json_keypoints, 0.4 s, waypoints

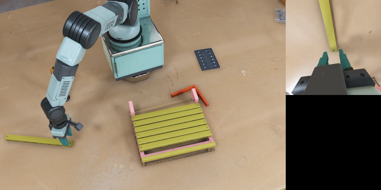R 326 -412 56, 0 0 -100, -89 46 0, 38. Camera 1105 -281 1219, -60 17 -78, 33 94 -5
{"arm": {"points": [325.8, -412.0, 176.5, 351.6, -425.4, 56.5, 300.0, -399.0, 56.5]}}

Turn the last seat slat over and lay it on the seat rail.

{"arm": {"points": [325.5, -410.3, 133.8, 351.1, -423.9, 13.8, 299.8, -397.1, 13.8]}}
